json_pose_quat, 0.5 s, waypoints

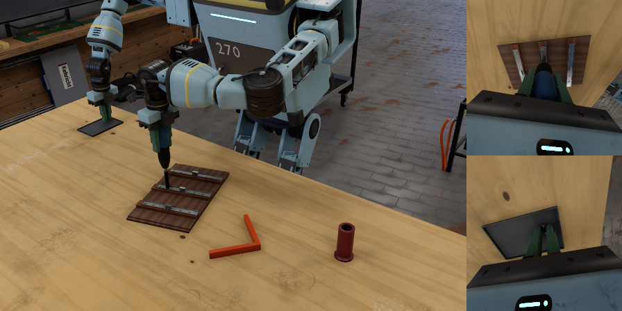R 237 -571 18, 0 -1 -100, -100 2 0, 11. L 442 -25 166, 0 -1 -100, -100 0 0, 35. Base. Camera 1262 930 836, -66 -56 -50, -63 78 -3
{"right": {"position": [0.237, -0.571, 0.018], "rotation": [0.002, 0.700, -0.714, 0.002], "gripper": 0.011}, "left": {"position": [0.442, -0.025, 0.166], "rotation": [0.003, 0.707, -0.707, 0.003], "gripper": 0.035}, "base": [0.000, 0.000, 0.000]}

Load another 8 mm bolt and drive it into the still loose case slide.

{"right": {"position": [0.236, -0.570, 0.033], "gripper": 0.009}, "left": {"position": [0.442, -0.025, 0.167], "gripper": 0.000}}
